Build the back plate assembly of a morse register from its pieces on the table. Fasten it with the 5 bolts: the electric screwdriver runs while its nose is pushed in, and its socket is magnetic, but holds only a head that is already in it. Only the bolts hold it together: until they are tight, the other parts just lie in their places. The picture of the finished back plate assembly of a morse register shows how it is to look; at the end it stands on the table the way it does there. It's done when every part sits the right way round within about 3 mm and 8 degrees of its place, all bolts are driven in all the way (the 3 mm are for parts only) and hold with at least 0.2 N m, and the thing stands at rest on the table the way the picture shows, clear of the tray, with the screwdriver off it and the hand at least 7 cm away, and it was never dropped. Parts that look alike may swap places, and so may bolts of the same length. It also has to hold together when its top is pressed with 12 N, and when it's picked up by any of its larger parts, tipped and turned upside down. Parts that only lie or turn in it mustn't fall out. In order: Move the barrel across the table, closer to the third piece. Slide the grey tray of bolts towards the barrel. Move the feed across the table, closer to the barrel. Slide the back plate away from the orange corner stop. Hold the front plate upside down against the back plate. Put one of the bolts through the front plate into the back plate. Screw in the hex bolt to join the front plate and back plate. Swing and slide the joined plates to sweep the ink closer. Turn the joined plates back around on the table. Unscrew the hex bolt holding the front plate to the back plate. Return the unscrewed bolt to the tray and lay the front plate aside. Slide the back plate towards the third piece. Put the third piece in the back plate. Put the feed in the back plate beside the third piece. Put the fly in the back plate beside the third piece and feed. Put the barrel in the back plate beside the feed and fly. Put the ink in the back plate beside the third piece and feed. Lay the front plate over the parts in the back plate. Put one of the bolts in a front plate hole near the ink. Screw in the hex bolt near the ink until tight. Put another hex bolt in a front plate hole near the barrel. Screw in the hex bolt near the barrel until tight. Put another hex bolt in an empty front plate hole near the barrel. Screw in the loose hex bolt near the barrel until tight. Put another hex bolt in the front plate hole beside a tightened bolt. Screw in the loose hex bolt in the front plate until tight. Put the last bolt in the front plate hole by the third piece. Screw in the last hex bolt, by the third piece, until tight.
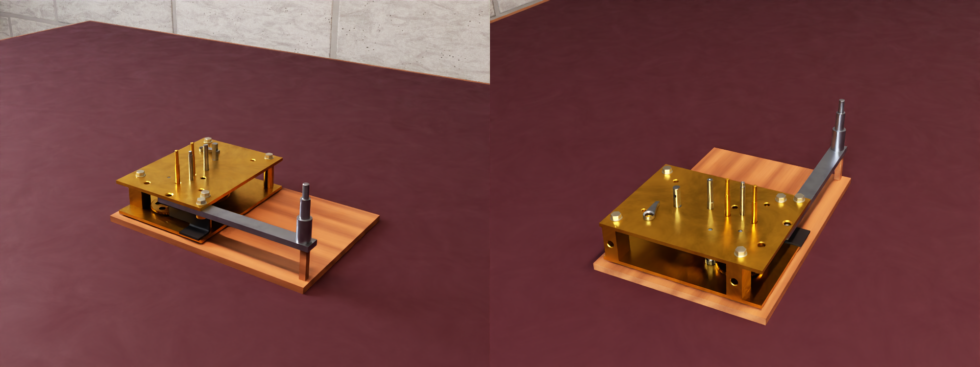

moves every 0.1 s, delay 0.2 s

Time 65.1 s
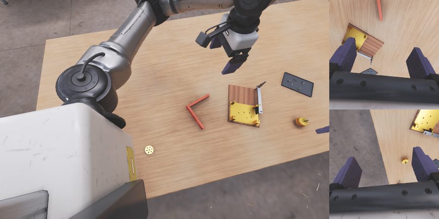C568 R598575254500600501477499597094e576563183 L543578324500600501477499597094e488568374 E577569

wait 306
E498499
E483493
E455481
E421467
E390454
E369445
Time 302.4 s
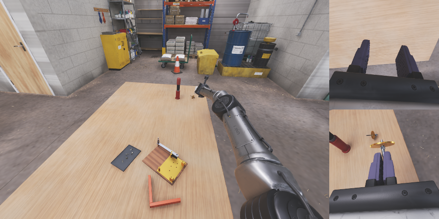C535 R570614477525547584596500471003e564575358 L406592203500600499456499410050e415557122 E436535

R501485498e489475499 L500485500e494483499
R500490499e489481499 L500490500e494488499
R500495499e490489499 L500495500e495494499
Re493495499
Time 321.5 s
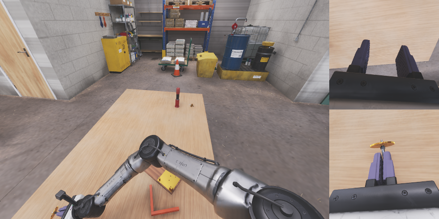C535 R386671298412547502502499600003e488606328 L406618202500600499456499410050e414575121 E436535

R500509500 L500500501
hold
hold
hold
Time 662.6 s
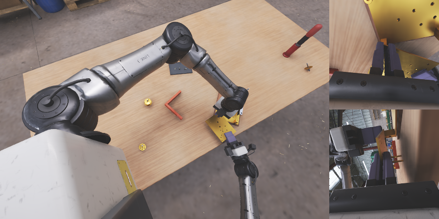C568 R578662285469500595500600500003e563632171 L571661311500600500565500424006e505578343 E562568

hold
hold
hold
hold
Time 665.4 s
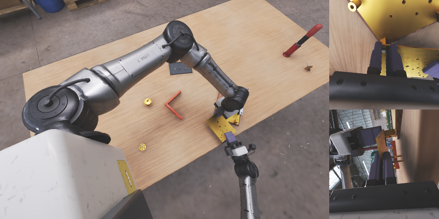C568 R578662285469500595500600500003e564632170 L571661311500600500550500413012e506577343 E562568

hold
hold
hold
hold
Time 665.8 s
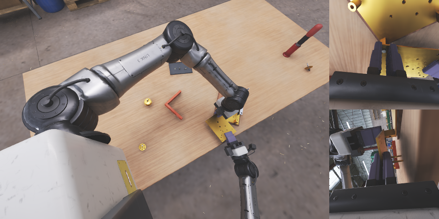C568 R578662285469500595500600500003e564632170 L571661311500600500550500413012e506577343 E562568

hold
hold
hold
hold
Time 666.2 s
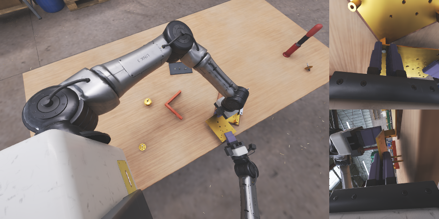C568 R578662285469500595500600500003e564632170 L571661311500600500550500413012e506577343 E562568

hold
hold
hold
hold
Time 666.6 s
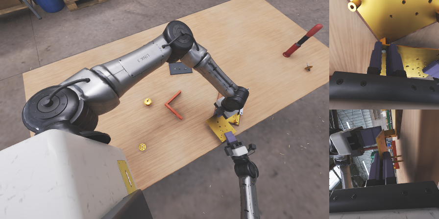C568 R578662285469500595500600500003e564632170 L571661311500600500550500413012e506577343 E562568

hold
hold
hold
hold
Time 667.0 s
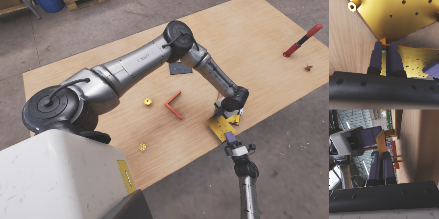C568 R578662285469500595500600500003e564632170 L571661311500600500550500413012e506577343 E562568

hold
hold
hold
hold
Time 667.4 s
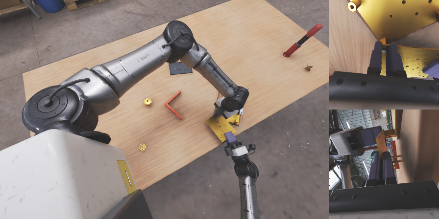C568 R578662285469500595500600500003e564632170 L571661311500600500550500413012e506577343 E562568

hold
hold
hold
hold
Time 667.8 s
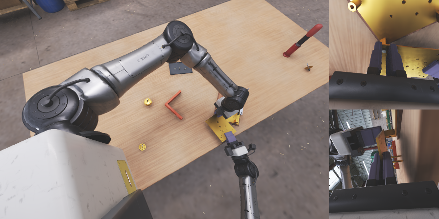C568 R578662285469500595500600500003e564632170 L571661311500600500550500413012e506577343 E562568

hold
hold
hold
hold
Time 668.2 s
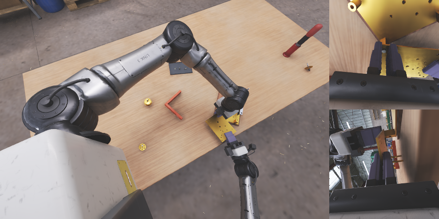C568 R578662285469500595500600500003e564632170 L571661311500600500550500413012e506577343 E562568

hold
hold
hold
hold
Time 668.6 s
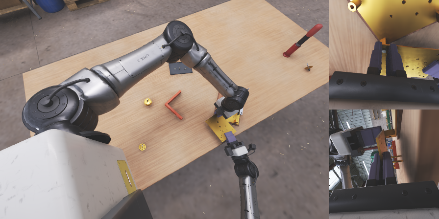C568 R578662285469500595500600500003e564632170 L571661311500600500550500413012e506577343 E562568

hold
hold
hold
hold
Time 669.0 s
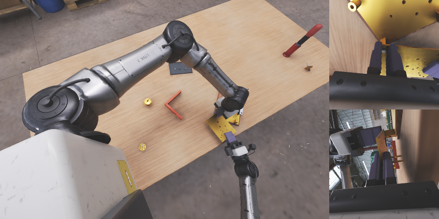C568 R578662285469500595500600500003e564632170 L571661311500600500550500413012e506577343 E562568

hold
hold
hold
hold
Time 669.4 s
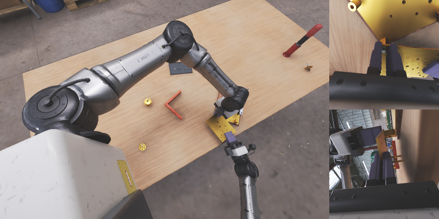C568 R578662285469500595500600500003e564632170 L571661311500600500550500413012e506577343 E562568

hold
hold
hold
hold
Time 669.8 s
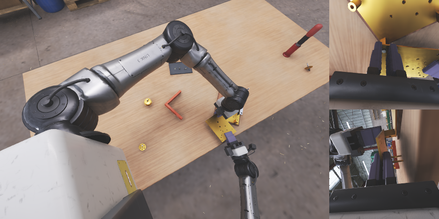C568 R578662285469500595500600500003e564632170 L571661311500600500550500413012e506577343 E562568

hold
hold
hold
hold
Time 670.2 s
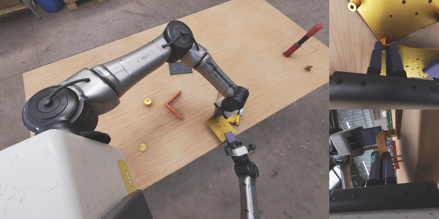C568 R578662285469500595500600500003e564632170 L571661311500600500550500413012e506577343 E562568

hold
hold
hold
hold
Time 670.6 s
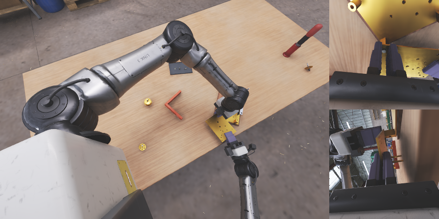C568 R578662285469500595500600500003e564632170 L571661311500600500550500413012e506577343 E562568

hold
hold
hold
hold
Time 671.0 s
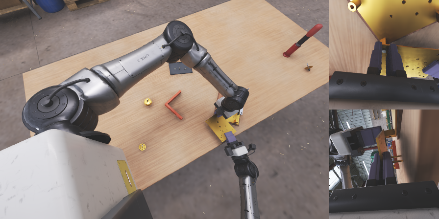C568 R578662285469500595500600500003e564632170 L571661311500600500550500413012e506577343 E562568

hold
hold
hold
hold
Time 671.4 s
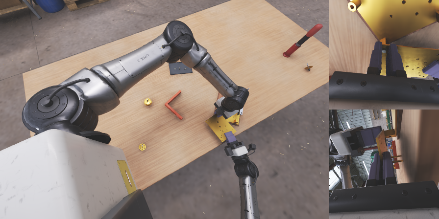C568 R578662285469500595500600500003e564632170 L571661311500600500550500413012e506577343 E562568

hold
hold
hold
hold
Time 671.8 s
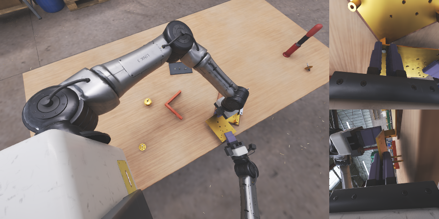C568 R578662285469500595500600500003e564632170 L571661311500600500550500413012e506577343 E562568

hold
hold
hold
hold
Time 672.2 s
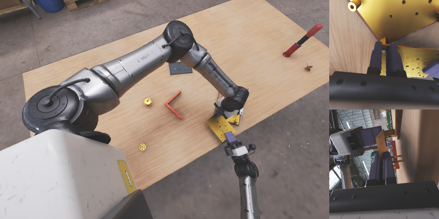C568 R578662285469500595500600500003e564632170 L571661311500600500550500413012e506577343 E562568

hold
hold
hold
hold
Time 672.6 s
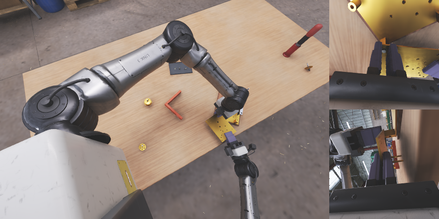C568 R578662285469500595500600500003e564632170 L571661311500600500550500413012e506577343 E562568

hold
hold
hold
hold
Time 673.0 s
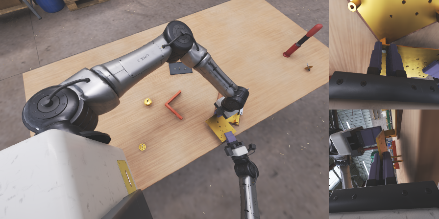C568 R578662285469500595500600500003e564632170 L571661311500600500550500413012e506577343 E562568

hold
hold
R500501500500500500515
R500501500500500500511
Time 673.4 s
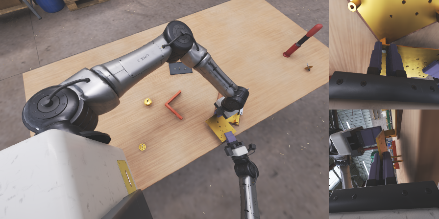C568 R578662285469500595500600500003e564632170 L571661311500600500550500413012e506577343 E562568

hold
hold
hold
hold
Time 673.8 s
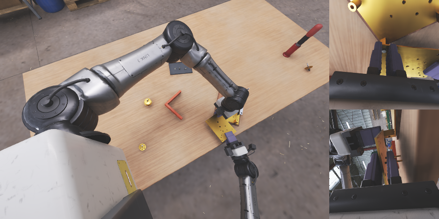C568 R578662285469501595500600499017e564632170 L571661311500600500550500413012e506577343 E562568

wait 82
L500500500500500500520
R502500495 L500497500
R504500489 L500492500
R505500483 L500484500
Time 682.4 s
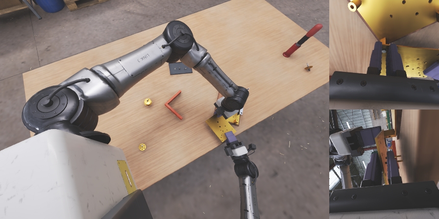C568 R578662284469500595500600500014e563632170 L571661311500600500550500413012e506577343 E562568

R505500482 L500477500
R506499481 L499471501
R506499482500500500530 L496468502e493479508
R506497483 L488466506
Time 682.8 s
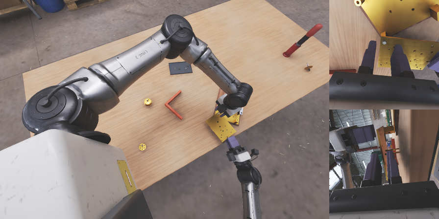C568 R580662278469501595500600499014e564632165 L571653311500600500550500413032e505574344 E562568

R505493486 L478465508
R503482492 L471464511
R502470497 L467463514e467476521
R501461500 L466464515
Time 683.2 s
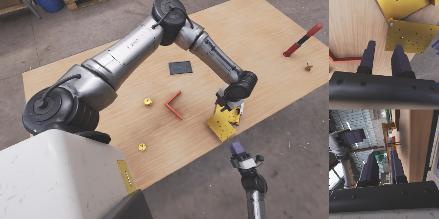C568 R583659271469501595500600499029e565630159 L564638313501600500550500413032e499564349 E562568

R502458501 L467465515
R500458500 L466466514
R499456499 L465464514
R499457498 L467465513e462483511
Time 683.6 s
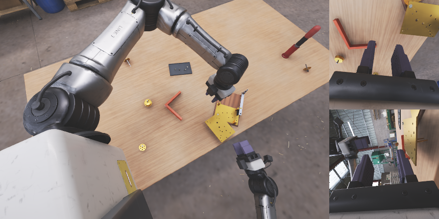C568 R584645271469501595500600499044e569624154 L549625319501600500550500413032e484557358 E562568

R500456498 L470468512
R499456499 L476475509
R498456500 L483482506
R499459500 L491490504
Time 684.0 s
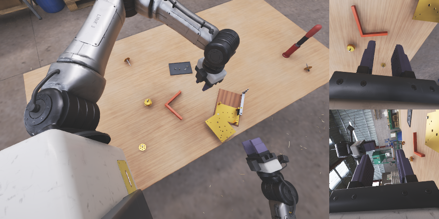C568 R583625270469501595500600499044e575614148 L536609324501600500550500413032e467550363 E562568

R500461501 L497496502
R501468501
R501476501
R500486501
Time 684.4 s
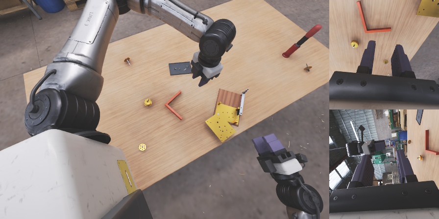C568 R583608270469501595500600499044e581604146 L532606326501600500550500413032e461548364 E562568

hold
hold
hold
hold
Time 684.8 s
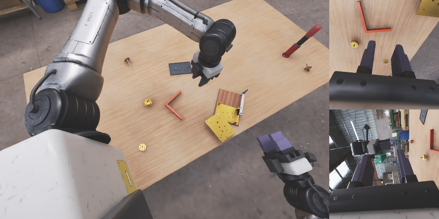C568 R583603271469501595500600499044e583599146 L532606326500600500550500413032e462548364 E562568

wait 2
R501499500500500501500
R504496500500502503500
R508492501500505506500
R513488503500507510500e503493499
R517485503499510514500
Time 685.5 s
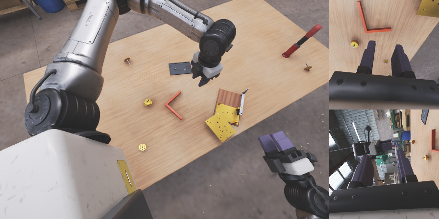C568 R584602271471500596497600499044e583599146 L532606326500600500550500413032e462548364 E562568

R523482503499513517500
R527481502498515521500
R530482500498517525500
R533483497497519528500
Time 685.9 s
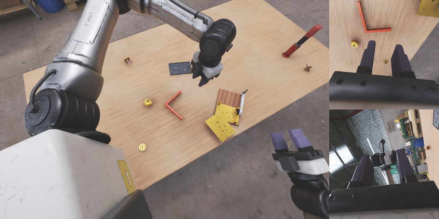C568 R592595272487496599475597500044e584596146 L532606326500600500550500413032e462548364 E562568

R534487494496520530500e505481496
R534490491495522533500
R531497487494523535500
R528500483493524536500
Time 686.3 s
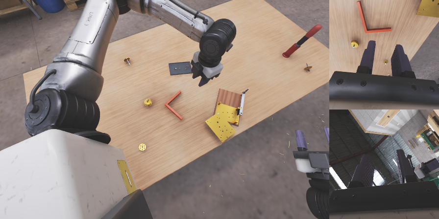C568 R606589270516502599438578508044e586589144 L532605326500600500550500413032e462548364 E562568

R523506478491524537500
R515510474490524538500
R507514470488524537500
R498516467486524536500
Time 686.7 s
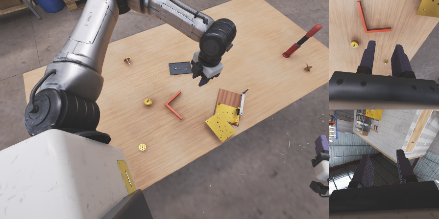C568 R617589262541530586412537529044e588580142 L532605326500600500550500413032e462548364 E562568

R490515465485523534500e500480494
R484513462484521532500
R479510461483520529500e499480493
R474507460482518527500
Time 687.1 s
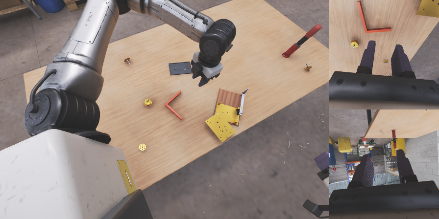C568 R615596248542567561417500556044e588573139 L532606326500600500550500413032e462549364 E562568

R472503461482516524500
R472499463482514521500e498485495
R473496466482512518500 Le500499499
R476494470484509515500e499487497
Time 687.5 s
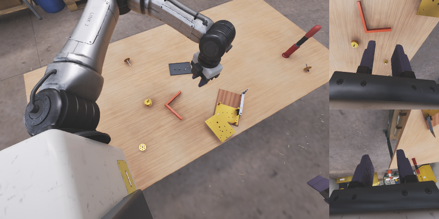C568 R604599231523592532437489577044e587566136 L532607326500600500550500413032e462549364 E562568

R479495474486507513500 Le499504499
R483492479489506510500e498489497
R488496484491504507500 Le499504499
R492494489494502504500
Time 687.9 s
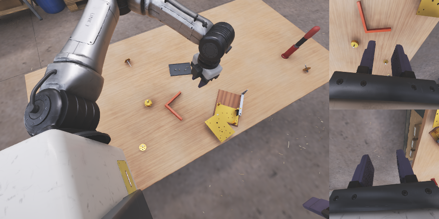C568 R594596219505600508450496587044e586561134 L532607326500600500550500413032e462548364 E562568

hold
R499501499
R500500500
hold
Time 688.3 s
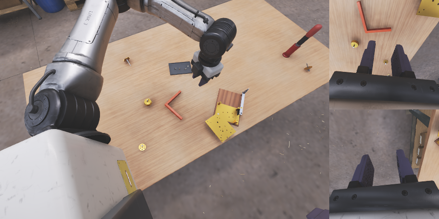C568 R591593215500600501453499588044e586557133 L532605326500600500550500413032e461547364 E562568

hold
hold
hold
hold
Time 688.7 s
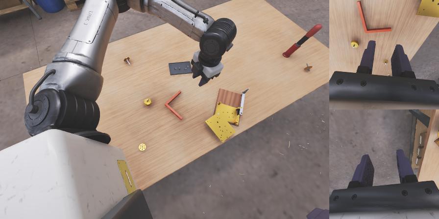C568 R591593215500600501453499588044e586557133 L532605326500600500550500413032e462547364 E562568

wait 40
B500508500
B500522500
B500534500
B500536501
B500526501
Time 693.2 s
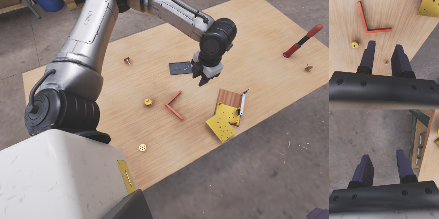C568 R592593214500600501453500588044e585557134 L533605325500600500550500413032e461547365 E562568

B500510501
B500500505
B500497513
B500498523
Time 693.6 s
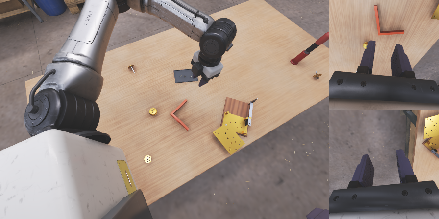C567 R591594215500600501453499588044e586557133 L532605326500600500550500413032e462547363 E562568

B500500531
B500501539
B500500546
B500500553
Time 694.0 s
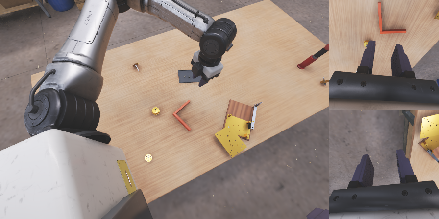C568 R591593215500600501453499588044e586557133 L532605326500600500550500413032e462547364 E562568

B500500559
B500500565
B500500570
B500500574
